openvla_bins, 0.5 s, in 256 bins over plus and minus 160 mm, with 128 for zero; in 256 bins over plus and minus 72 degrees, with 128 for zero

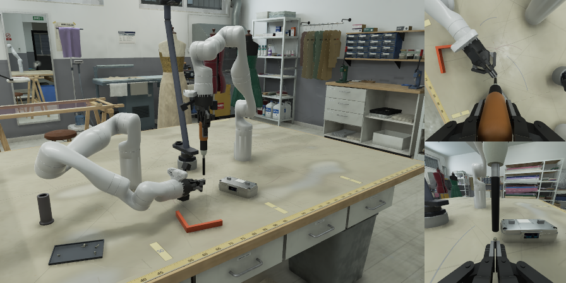R -49 171 1406, 60 -6 80, 79 17 -59, 2. L -35 -46 1365, 0 97 26, -29 -25 92, 36. Camera 599, 0 -96 -27

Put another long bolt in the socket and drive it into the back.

128 128 128 128 128 128 0 128 130 129 128 160 137 59
